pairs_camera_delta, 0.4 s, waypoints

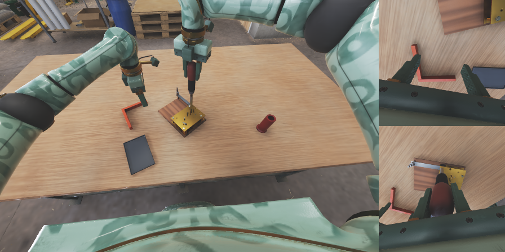R 10 -194 480, -1 54 84, 91 36 -22, 35. L -199 -129 551, 0 54 84, 29 80 -52, 80. Base. Camera 511, 0 -54 -84

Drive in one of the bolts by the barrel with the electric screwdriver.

R: position x=-2 y=-2 z=+0 rotation rx=+0.1 ry=+0.0 rz=+0.0 grip=-10 | L: position x=+0 y=+0 z=+0 | base forward=+0 left=+0 turn_left=+0.0
